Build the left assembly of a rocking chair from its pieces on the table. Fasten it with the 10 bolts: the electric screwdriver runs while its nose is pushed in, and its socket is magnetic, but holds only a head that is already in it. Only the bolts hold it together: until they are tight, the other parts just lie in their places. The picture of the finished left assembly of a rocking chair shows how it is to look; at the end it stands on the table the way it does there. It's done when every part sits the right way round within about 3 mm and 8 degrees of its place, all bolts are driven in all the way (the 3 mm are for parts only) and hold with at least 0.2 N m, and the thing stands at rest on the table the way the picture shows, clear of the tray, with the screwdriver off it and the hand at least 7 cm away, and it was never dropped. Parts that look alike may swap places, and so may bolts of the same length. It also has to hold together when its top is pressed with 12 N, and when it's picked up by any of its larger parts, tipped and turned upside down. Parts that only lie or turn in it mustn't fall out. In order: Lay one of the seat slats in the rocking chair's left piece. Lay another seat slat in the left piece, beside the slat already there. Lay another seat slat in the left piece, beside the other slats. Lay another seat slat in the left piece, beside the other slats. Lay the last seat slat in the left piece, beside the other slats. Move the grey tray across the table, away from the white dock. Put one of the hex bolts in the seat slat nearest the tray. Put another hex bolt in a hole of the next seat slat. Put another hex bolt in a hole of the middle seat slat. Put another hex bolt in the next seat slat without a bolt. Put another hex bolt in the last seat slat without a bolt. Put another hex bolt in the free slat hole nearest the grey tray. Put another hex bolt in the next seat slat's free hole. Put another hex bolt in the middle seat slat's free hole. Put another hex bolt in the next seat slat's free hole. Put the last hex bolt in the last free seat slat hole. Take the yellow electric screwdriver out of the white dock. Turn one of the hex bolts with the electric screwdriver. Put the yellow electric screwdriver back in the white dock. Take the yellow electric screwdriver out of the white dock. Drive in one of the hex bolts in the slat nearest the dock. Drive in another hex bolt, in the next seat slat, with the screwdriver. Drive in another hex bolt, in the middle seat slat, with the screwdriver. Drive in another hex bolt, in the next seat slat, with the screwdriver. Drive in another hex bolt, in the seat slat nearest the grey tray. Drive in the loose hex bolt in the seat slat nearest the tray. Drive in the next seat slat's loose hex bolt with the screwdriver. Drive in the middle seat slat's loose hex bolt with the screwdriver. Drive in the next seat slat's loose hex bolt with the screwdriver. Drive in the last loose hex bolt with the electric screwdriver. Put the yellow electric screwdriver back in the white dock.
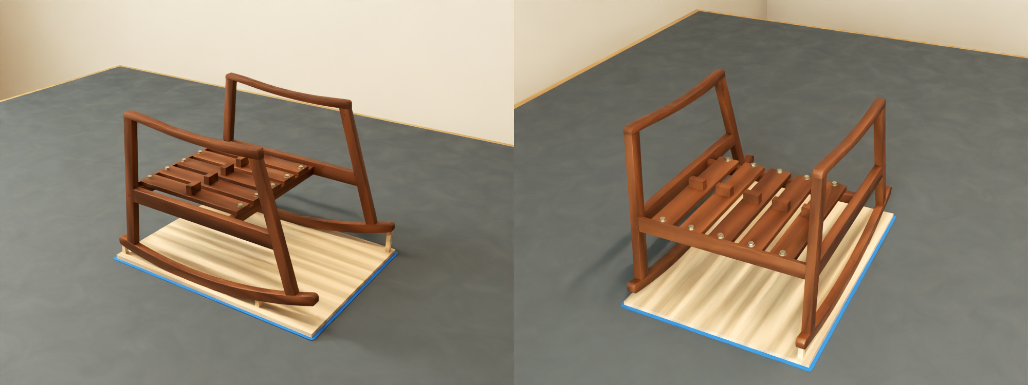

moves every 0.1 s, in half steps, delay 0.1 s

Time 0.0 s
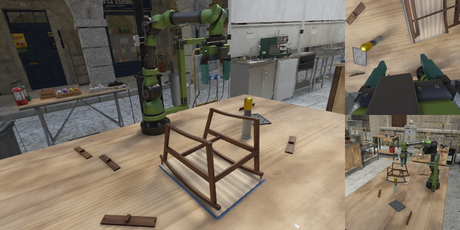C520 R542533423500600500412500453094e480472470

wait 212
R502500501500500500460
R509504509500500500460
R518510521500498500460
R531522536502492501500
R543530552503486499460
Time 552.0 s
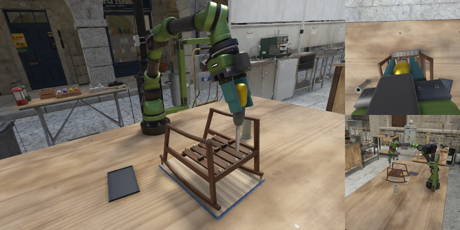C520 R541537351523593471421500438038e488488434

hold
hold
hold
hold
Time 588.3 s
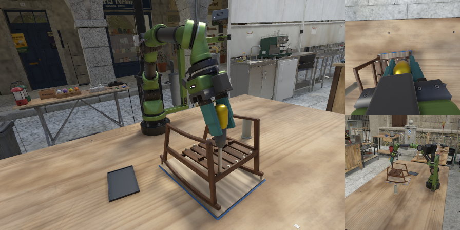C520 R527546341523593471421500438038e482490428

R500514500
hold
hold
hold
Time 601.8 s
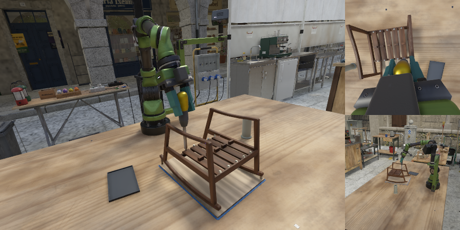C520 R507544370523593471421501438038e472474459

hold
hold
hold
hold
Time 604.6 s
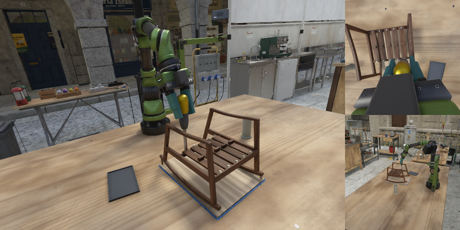C520 R507546370523593471421500438038e472474459

hold
hold
hold
R500510500
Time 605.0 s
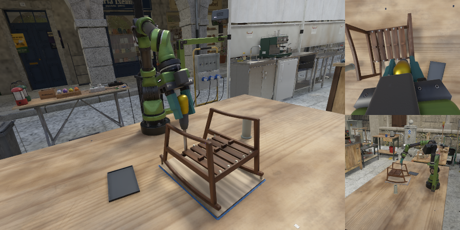C520 R507546370523593471421500438038e472474459

hold
R500510500
hold
R500510500
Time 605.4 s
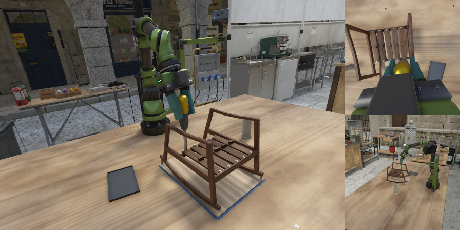C520 R507546370523593471421500438038e472474459

hold
hold
hold
hold
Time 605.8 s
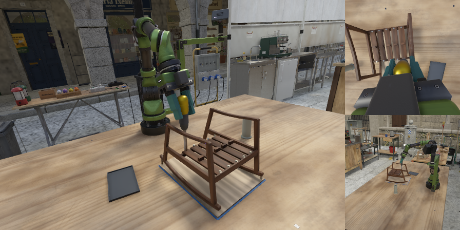C520 R507546370523593471421500438038e472474459

R500510500
hold
hold
R500510500
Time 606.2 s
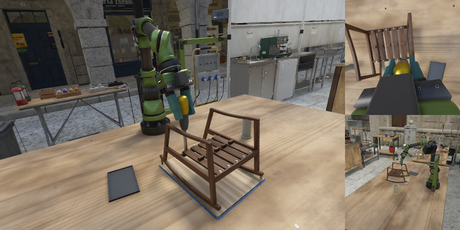C520 R507546370523593471422500437038e472474459

hold
R500510500
hold
R500508500
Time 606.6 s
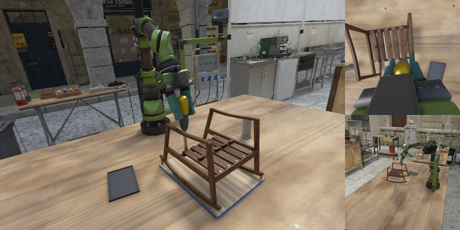C520 R507547370523593471421500438038e472474459

R500504500
R500500500
R500500500
R500504500
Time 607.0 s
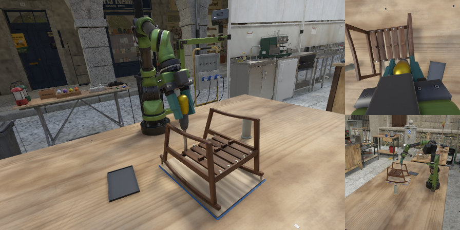C520 R507546370523593471421500438038e472474459

R500510500
R500514500
R499514502
hold
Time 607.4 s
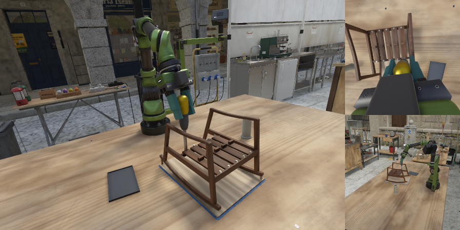C520 R507547370523593471422500437038e472474459

hold
R500512500
hold
hold
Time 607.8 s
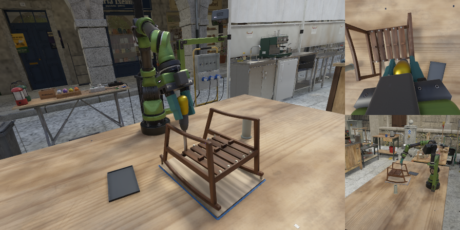C520 R507547370523593471421500438038e472474459

hold
hold
hold
hold
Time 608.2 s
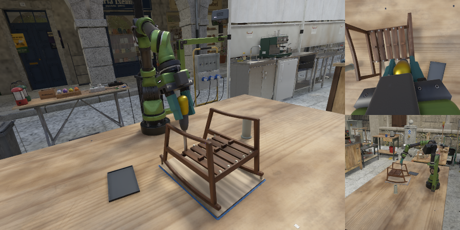C520 R507547370523593471421500438038e472474459

hold
hold
hold
hold
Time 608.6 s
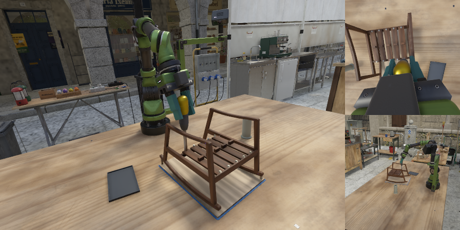C520 R507547370523593471421500438038e472474459

hold
hold
hold
hold
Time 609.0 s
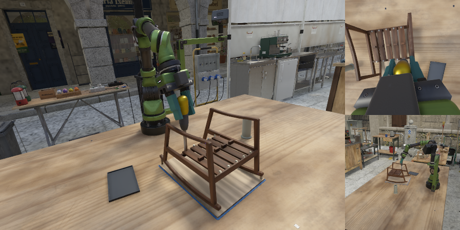C520 R507547370523593471421500438038e472474459

hold
hold
hold
hold
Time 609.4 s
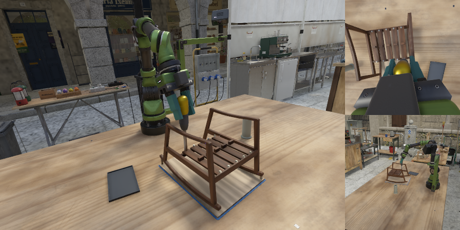C520 R507547370523593471421500438038e472474459

hold
R500500500
R502484501
R508468506
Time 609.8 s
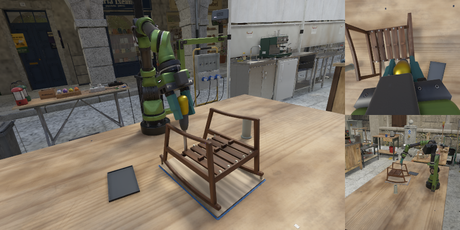C520 R507546370523593471421500438038e472474459

R520450510498500499500
R523454512
R523470512
R519486512
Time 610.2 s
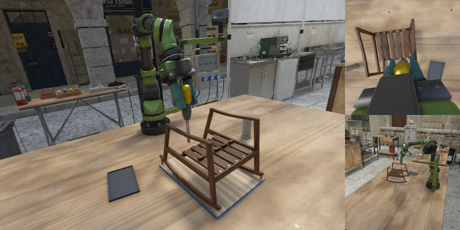C520 R511538372523593471421500438038e472473462

R513494509
R508500506502498501500
R507504504
hold
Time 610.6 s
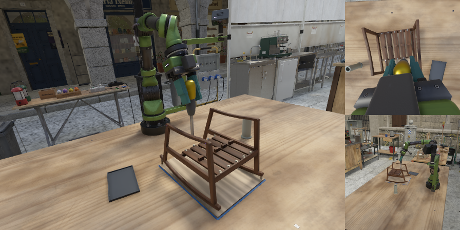C520 R514537374523593471422500438038e472473462

hold
hold
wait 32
R500504500
R499512502
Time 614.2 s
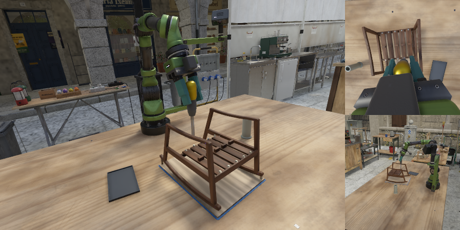C520 R514537374523593471422500437038e473473462

R501520503
R502522501
R502520501
R502514501
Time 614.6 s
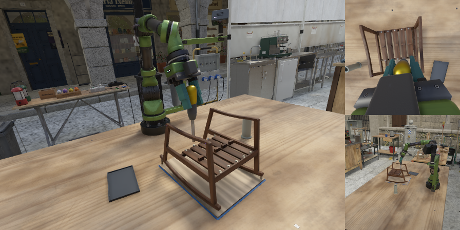C520 R514542374523593471422500438038e473473462

R499508502
R499504502
R500504500
R500504500
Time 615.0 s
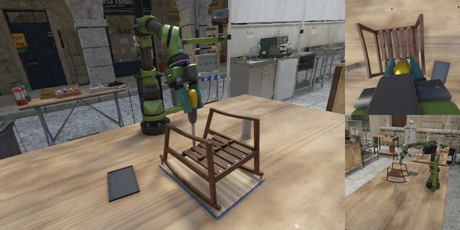C520 R514544375523593471422500437038e473473461

hold
R499500502
R499498502
R499498502
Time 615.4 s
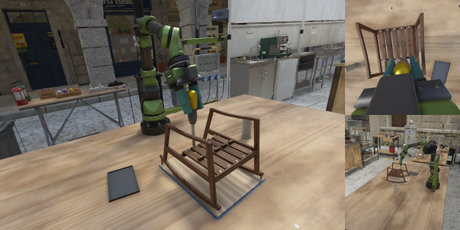C520 R514544375523593471422500437038e473473462

R499498502
hold
hold
hold
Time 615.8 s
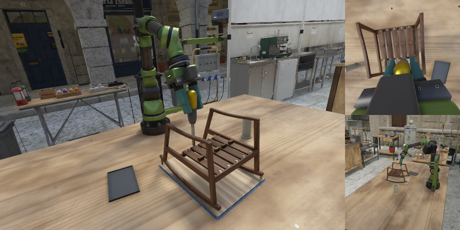C520 R514544375523593471422500438038e473473462

hold
hold
hold
hold
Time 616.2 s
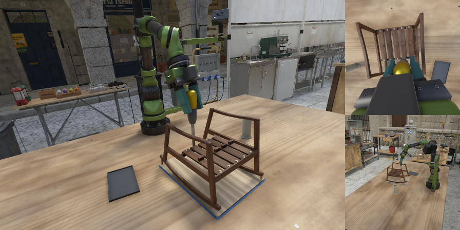C520 R514544375523593471422500438038e473473462

hold
hold
R500502500
R498504499
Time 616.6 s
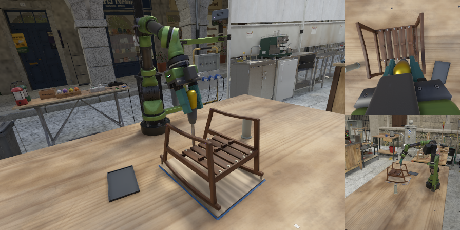C520 R514544375523593471422500437038e473473462

R500508500
R500512500
R500512500
R500512500
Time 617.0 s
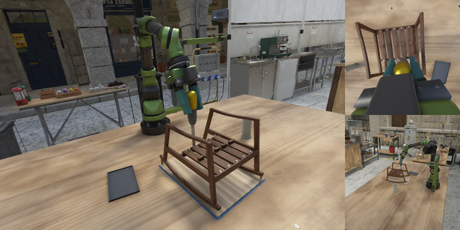C520 R514545375523593471422500437038e473473462

hold
hold
hold
hold
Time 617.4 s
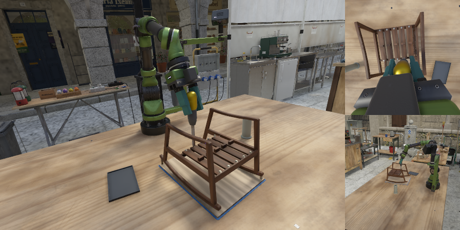C520 R514545375523593471422500437038e473473462

hold
hold
R500510500
hold
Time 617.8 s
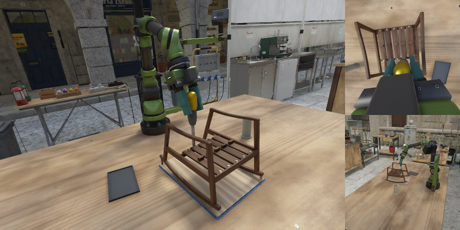C520 R514545375523593471422500437038e473473461

hold
hold
hold
hold
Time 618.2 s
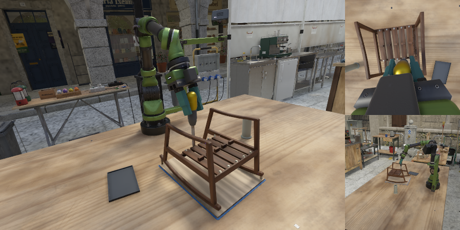C520 R514545375523593471422500437038e473473461

R500510500
hold
R500510500
hold
